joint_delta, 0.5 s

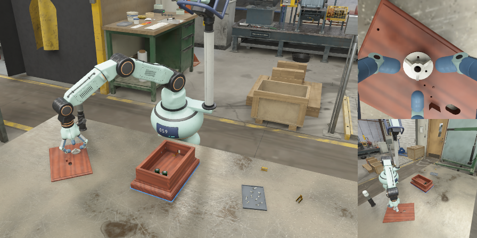R joints 26 49 61 -2 68 -72, 515 -286 37, -18 -3 -98, 67 73 -15, 51, tips 0 -32 136, 30 16 136, -29 17 135. Torso joints 180. Base. Camera 1578 724 907, -82 -34 -45, -39 92 2

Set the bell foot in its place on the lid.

R526431610571384440499t500500498i498500498m500499499 B500500500
